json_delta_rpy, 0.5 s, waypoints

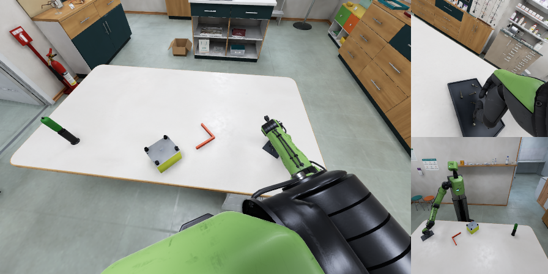R 369 -573 778, 8 -8 -99, -43 -90 3, 1, tips 18 35 107, 18 59 108, 6 44 74, -10 40 66. Base. Head -22 56. Camera 116 -27 1505, 52 -21 -83, -38 -93 0

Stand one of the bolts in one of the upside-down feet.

{"arm": {"position": {"x": 4.5, "y": 0.3, "z": -16.0}, "rotation": {"roll": 1.2, "pitch": -0.6, "yaw": 0.1}, "thumb": {"thumb_x": 0.0, "thumb_y": 0.1, "thumb_z": 0.0}, "index": {"index_x": -0.3, "index_y": -0.1, "index_z": 0.0}, "middle": {"middle_x": -0.2, "middle_y": 0.2, "middle_z": 0.1}, "ring": {"ring_x": 0.0, "ring_y": 0.3, "ring_z": 0.0}}, "head": {"pan": 0.0, "tilt": -0.2}}
